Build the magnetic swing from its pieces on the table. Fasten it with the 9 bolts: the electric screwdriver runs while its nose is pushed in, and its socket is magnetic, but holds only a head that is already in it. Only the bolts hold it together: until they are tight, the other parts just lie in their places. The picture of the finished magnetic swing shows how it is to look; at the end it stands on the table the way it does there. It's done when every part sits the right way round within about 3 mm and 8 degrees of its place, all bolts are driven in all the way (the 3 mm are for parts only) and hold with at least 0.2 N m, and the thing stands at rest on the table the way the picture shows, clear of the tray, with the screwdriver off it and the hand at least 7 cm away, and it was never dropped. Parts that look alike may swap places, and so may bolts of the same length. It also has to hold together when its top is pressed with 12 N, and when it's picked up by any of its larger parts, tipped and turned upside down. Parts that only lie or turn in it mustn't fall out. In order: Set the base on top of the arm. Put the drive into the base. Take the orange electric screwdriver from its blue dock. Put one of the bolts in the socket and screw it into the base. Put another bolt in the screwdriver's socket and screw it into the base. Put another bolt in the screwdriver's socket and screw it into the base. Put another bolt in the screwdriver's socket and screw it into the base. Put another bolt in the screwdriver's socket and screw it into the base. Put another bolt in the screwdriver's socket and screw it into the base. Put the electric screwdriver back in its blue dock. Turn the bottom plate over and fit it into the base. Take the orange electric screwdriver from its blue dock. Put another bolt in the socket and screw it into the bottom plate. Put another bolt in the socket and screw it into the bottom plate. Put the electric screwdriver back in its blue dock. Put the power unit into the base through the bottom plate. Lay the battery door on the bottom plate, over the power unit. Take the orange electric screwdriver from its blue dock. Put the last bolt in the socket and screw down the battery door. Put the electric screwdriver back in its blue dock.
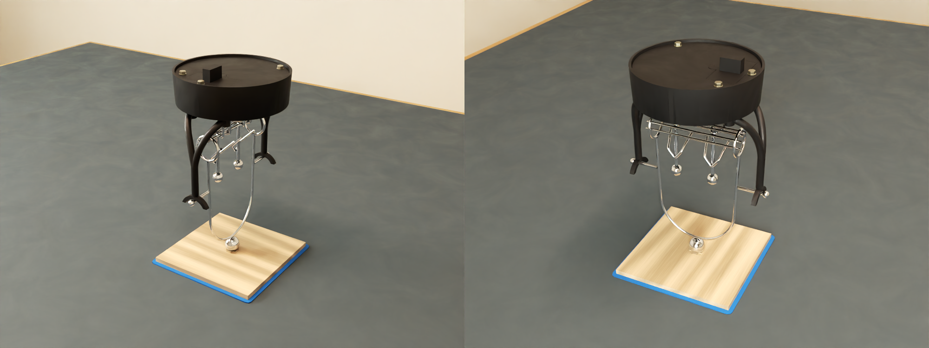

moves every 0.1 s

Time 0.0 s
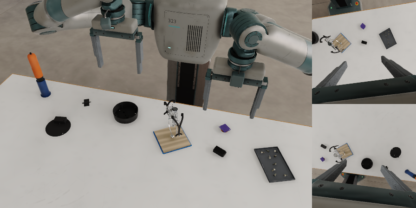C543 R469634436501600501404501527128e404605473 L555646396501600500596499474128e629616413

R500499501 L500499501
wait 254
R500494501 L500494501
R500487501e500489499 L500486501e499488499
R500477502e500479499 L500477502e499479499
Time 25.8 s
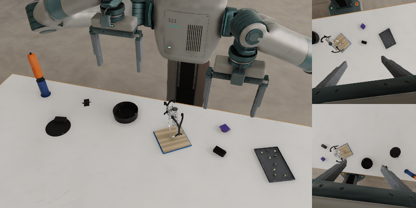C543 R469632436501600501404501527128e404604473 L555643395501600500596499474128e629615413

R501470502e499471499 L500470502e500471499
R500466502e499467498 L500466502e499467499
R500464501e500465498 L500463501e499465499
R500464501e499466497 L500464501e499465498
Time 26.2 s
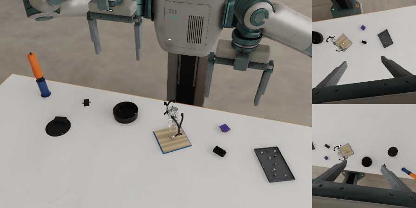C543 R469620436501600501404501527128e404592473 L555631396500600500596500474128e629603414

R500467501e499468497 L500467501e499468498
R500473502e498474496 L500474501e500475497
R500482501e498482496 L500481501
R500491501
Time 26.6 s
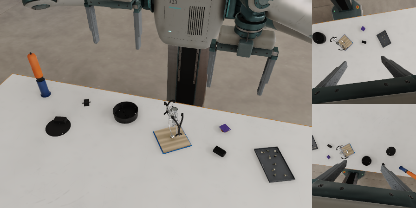C543 R469611436501600501404501527128e404582473 L555622396500600500596499474128e629593414

hold
hold
hold
L500498502
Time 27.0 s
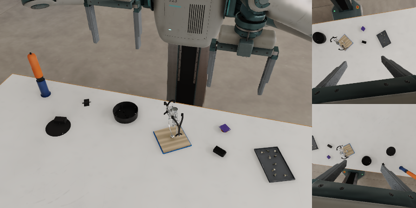C543 R469611436501600501404501527128e404581473 L555622396501600500596499474128e629592414

hold
hold
hold
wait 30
B492503500
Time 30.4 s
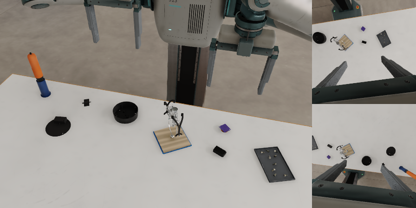C543 R469611436501600501404501527128e404581473 L555622396501600500596499474128e629592414

B478507501
B464511501
B457514502
B459514502
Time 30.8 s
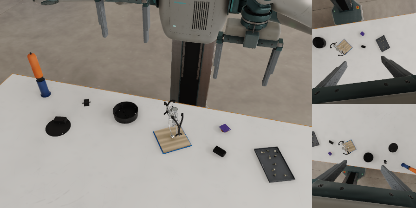C543 R477611448501600501404501526128e412581485 L563622408501600500597499474128e638591426

B470510501
B486504501
hold
hold
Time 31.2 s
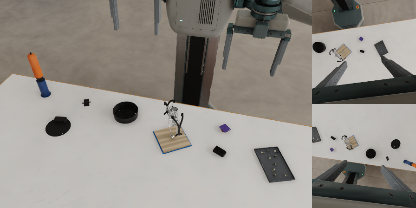C543 R483611454501600501403500526128e417582491 L569622415500600500597500474128e642592433

hold
hold
hold
hold
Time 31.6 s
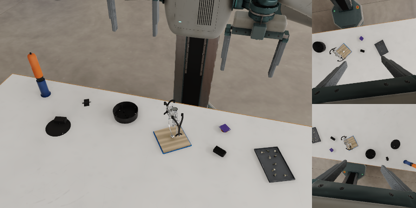C543 R482610455501600500403501526128e416581491 L569622415500600500597499474128e642591433

hold
R499501499
hold
hold
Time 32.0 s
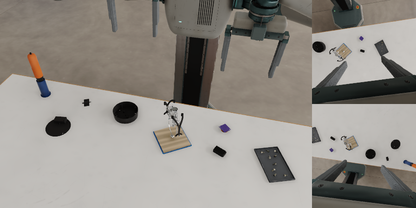C543 R482611454501600501403501526128e417581491 L568623414501600500597499474128e642592433

hold
hold
hold
hold
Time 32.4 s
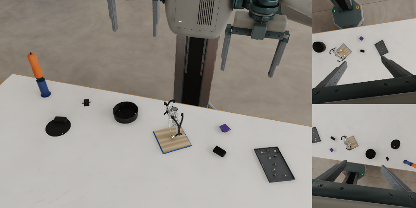C543 R482611454501600501403501526128e417581491 L569622415500600500597499474128e642592433

hold
hold
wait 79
R500500501500502500500 L500500502500498500500
R499503502500506500500e497494505 L499504503500494500500e503495502
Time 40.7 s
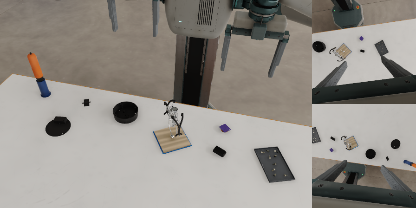C543 R482611454501600501404501527128e417581491 L568623415501600500597499476128e642592433

R498508502500514500500e493486513 L499509505500487500493e507488505
R497514504500524500500e490477522 L500516507500477500500e513480510
R496519505500533500500e490475525 L501522510500467500495e515479511
R495523504499539500500 L502527511500461500500
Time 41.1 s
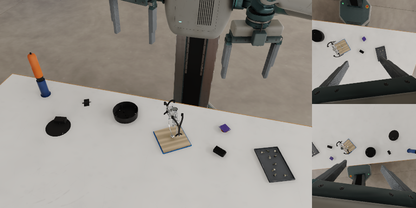C543 R481617455501600501417500556128e414574497 L569629417501600500600499506116e646586436

R495525503499542500500e491494514 L502529512500457500494
R495527503500544500500 L501531512500456500500e508506502
R496528503500544500500 L500531513500456500495
R496528504500545500500 L500530513500456500500
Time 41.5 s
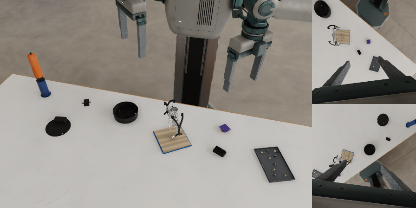C543 R479627456500600500457500590128e411573502 L569640421501600500583499556105e650586438

R496528506499545500500 L501529514500456500494
R495527505499545500500e493505506 L501529513500456501500e505508501
R495527504500544500500 L501530512499456501495
R496526504500544500500 L501530513500455500500
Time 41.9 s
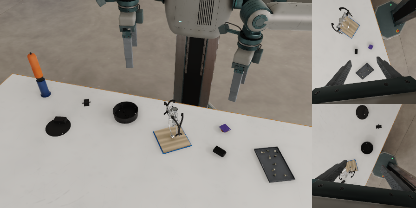C543 R478637458500600500512500599128e408574504 L569651426501600500541500591094e652589438

R497527504500544500500 L501531513500455500494
R496527503499545500500e496504503 L500531514500456500500
R495527503499545500500 L500530513500456500495
R494526503499544500500 L500529513500456500500e501510499
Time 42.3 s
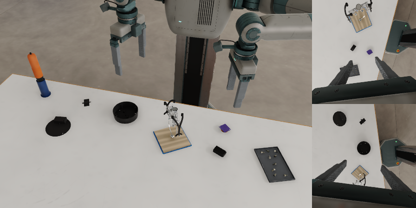C543 R476647459500600500562500578128e407576505 L569662430501600501487499599083e653593437

R494526504500544500500e495508502 L501530512500455500494
R495527503500544500500 L501530512500455500500
R495526503500545500500 L501530512500456500495
R496527503500545500500e497508500 L501531512500456501500
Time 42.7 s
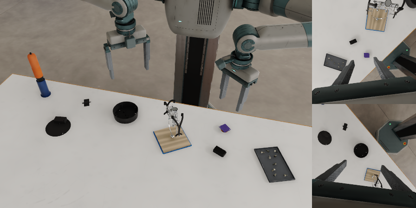C543 R475657459500600500594500534128e405579506 L569674434501600501437500578072e653596437

R496527504499545500500 L501530513500456500494
R495527504499544500500 L500529513499455500500
R495527504499544500500e497509500 L500529514499455500495
R495527504500544500500 L500530513500456500500
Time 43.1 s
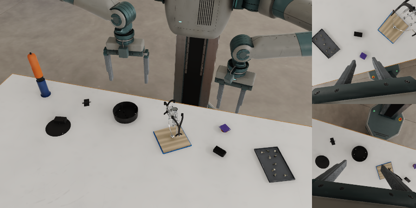C543 R473667460500600500598500479128e404582506 L568684438500600500406500533061e653603436

R495527504500545500500 L501530512500456500494
R495526504500545500500 L502530512500456500500e499519499
R496526504500545500500e498511498 L501527511500458500497
R495526504500544500500 L501523510500463501500
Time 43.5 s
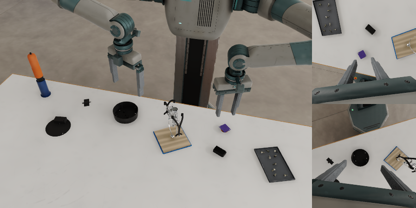C543 R472676461500600501572501431128e403586506 L569695442500600501402500481052e652609436

R495526503500544500500 L501517509500471500500
R496529503500544500500 L501514508500479500500
R496527502499544500500e499514496 L501509505500486500500
R496526503499544501500 L501505503499492500500e501508501
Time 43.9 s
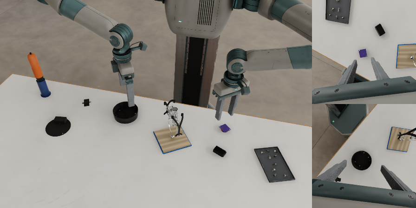C543 R470686461500600501526501403128e402591506 L569700444499600501410500457052e652613435

R496524504500542501500 L501503502499495500503
R496522504500537500500
R496518503500530500500 L500501501500499500496
R497512502500521500500
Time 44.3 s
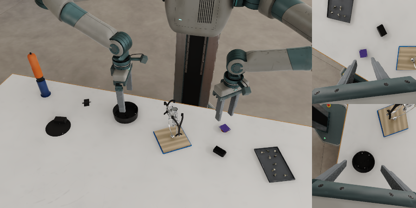C543 R468694462500600501482501402128e401595505 L569701444500600500411500454051e652615436

R499508501500514500500
R500504501499509500500
R500503501499505500500 L500499501500499500500
hold
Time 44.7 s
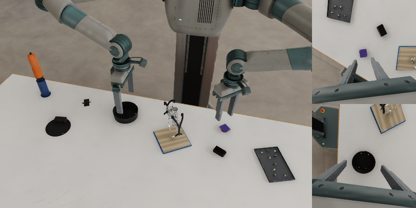C543 R468696462500600500471500404128e401597505 L569701444500600500411500454051e652615436

R500500501500501500500
hold
hold
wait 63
R500502501500498500500
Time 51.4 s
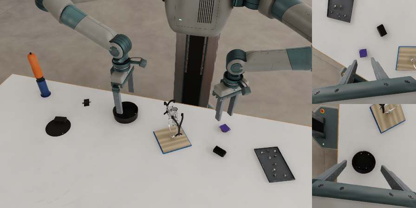C543 R468696462500600500471500404128e401597505 L569701444500600500412500453051e652615436

R499506502500494500500
R497514502500487500500
R495521503500481500500
R495525503500482500500
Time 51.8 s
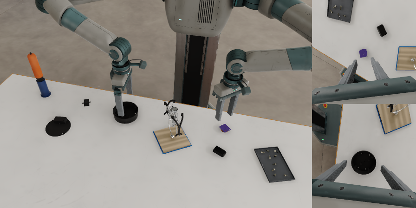C543 R467701462500600501484501401128e400600505 L569701444500600500412500453051e652615436

R497525503500487500500
R499524502500493500500e503513494
R500523501
R501520500
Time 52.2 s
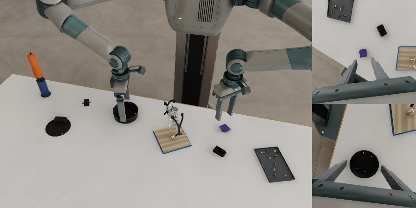C543 R466710463500600501496501400128e401604504 L569700444500600500412500453051e652614436

R501516500
R500510500
R500507501
hold
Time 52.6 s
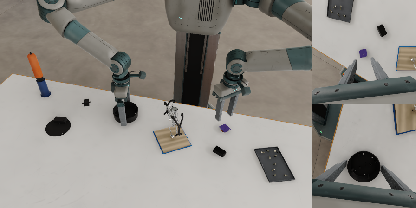C543 R466715463500600501496501400128e402608503 L569701444500600500412500453051e652614436

R500502501
hold
R500500501
hold
hold
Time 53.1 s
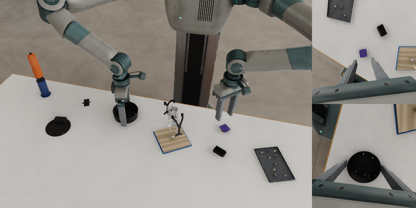C543 R466716463500600501496501400128e402608503 L569701444500600500412500453051e652614436

hold
R501499501
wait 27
R500499501499500500460
R500499501499500500460
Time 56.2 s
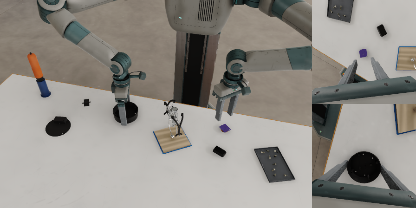C543 R466715463500600500496500400111e402608503 L569701444500600500412500453051e652614436

R500499501500500500460
R500500501500500500490
R501499501500500500490
R501499501500500500490
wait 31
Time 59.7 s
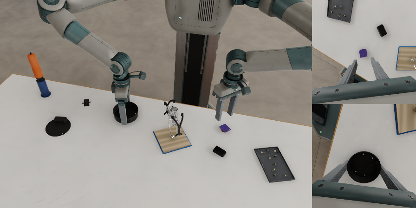C543 R466715463500600501496501400110e401608503 L569701444500600500412500453051e652614436

R500493500
R500486500500499500500
R503472498500493500500
R507460496500486500500e503474497
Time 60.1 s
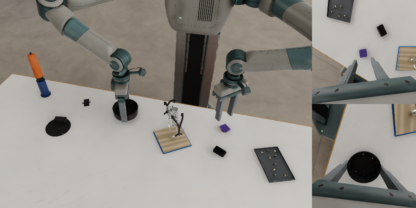C543 R467709462500600501501501400110e401606503 L569701444500600500412500453051e652614436

R513453492500476500500
R518452490500466501500
R522455487500460501500
R524459486500458500500e517473482
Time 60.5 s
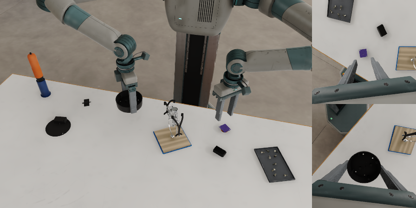C543 R473693458499600500541500409110e404595500 L569701444500600500412500453051e652614436

R523461485500458500500
R522461486500458500500
R522461487500457500500
R522462488500457500500e517479487
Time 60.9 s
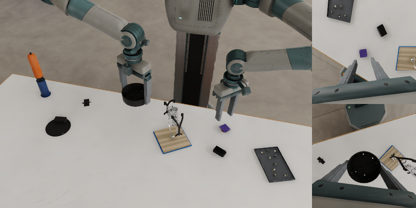C543 R481679453499600500581501442110e410586495 L569701444500600500412500453051e652614436

R522464487500457500500
R522467485500457499500
R522473485500457499500
R521478484500458499500
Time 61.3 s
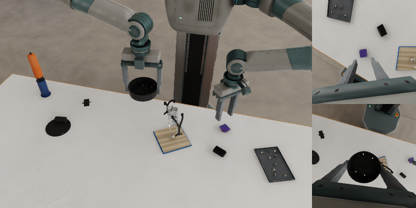C543 R489669448500600500600500492110e416581490 L569701444500600500412500453051e652614436

R521484486500458500500e519496484
R521489488500459500500
R518492490499464500500
R514495492499471500500
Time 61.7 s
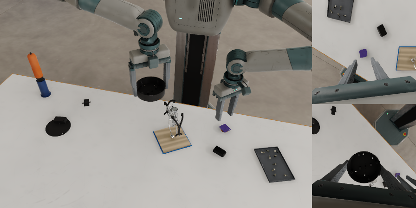C543 R495665444500600500592500538110e422580485 L569701444500600500412500453051e652614436

R510496494499480500500
R507497496500486500500
R504498498500491500500
R503499500500494500500
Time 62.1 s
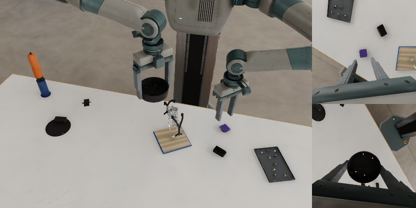C543 R498664442500600499584500554110e425580482 L569701444500600500412500453051e652614436

hold
R501499501
hold
R500498501
R500498501500499500500
hold
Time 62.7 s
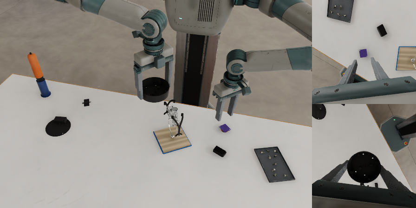C543 R498664442500600499583500556110e425580482 L569701444500600500412500453051e652614436

R500499501
hold
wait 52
R501499501
R505499498499500501500
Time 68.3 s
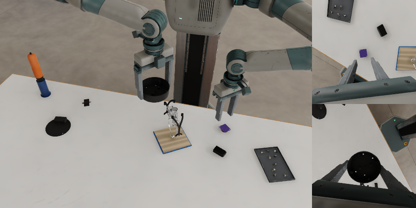C543 R498664442500600499583500556110e425580482 L569701444500600500412500453051e652614436

R510499494499500502500
R519500487498500505500e528494481
R527500482498501507500
R533500478497500508500
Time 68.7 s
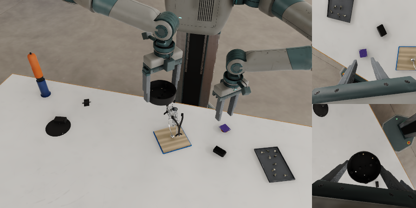C543 R505664436494600498583506556110e434579476 L569701444500600500412500453051e652614436

R535501477497500508500
R531503480496500508500
R524507486496500507500
R514510493497500506500
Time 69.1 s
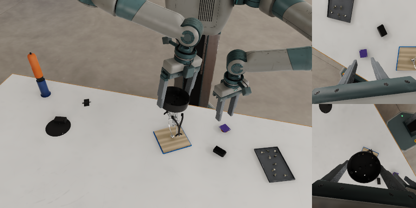C543 R516666429484599494582516555110e451578468 L569701444500600500412500453051e652614436

R506512498498500505500
R501511501 L499499501
R499508502
R499505502499500500500
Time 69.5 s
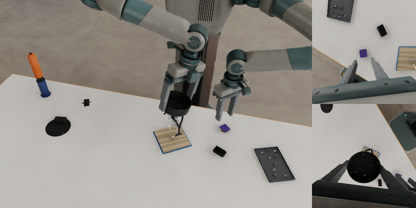C543 R517670429480598493581520555110e455579465 L569701444500600500412500453051e651614436

R499503502
R499502502
hold
hold
R500501502
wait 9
R499501501
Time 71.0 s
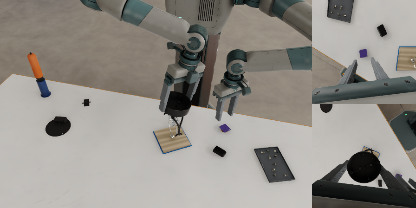C543 R517671429480598493581520555110e455580465 L569701444499600500412500453051e652614436

hold
R498501501
R497501501
hold
R496501501
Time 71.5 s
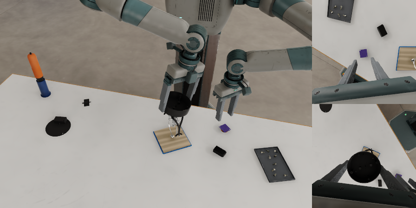C543 R517671429481598493581520555110e455580465 L569701444499600500412500453051e652614436

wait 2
R497501501
hold
R496501501
R496501500500500500500
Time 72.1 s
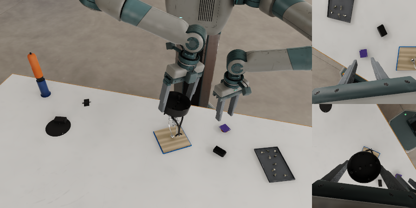C543 R516671429481598493581519555110e454580466 L569701444499600500412500453051e652614436

hold
R496502500500499499500
hold
R496501500500500500500
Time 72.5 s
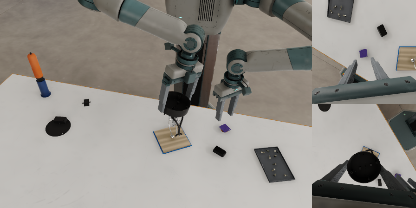C543 R516671429483598494582517555110e453581466 L569701444499600500412500453051e651614436

R496501500500500500500
hold
R496501501500500499500
hold
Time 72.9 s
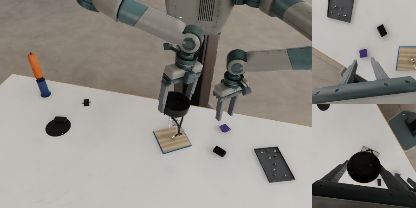C543 R516671429485599494582516555110e452581466 L569701444499600500412500453051e652614436

R496501501500500499500
R496501500500500499500
R495501500500500499500
R496501500500500499500
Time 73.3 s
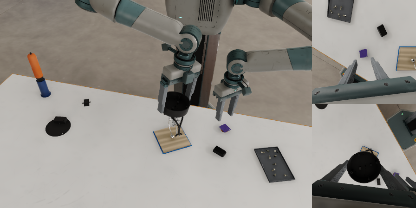C543 R516671429487599495582513556110e450582467 L569701444499600500412500453051e652614436

R496502500501500498500
R496502500501500498500
R496502500501500497500
R496502500501500497500
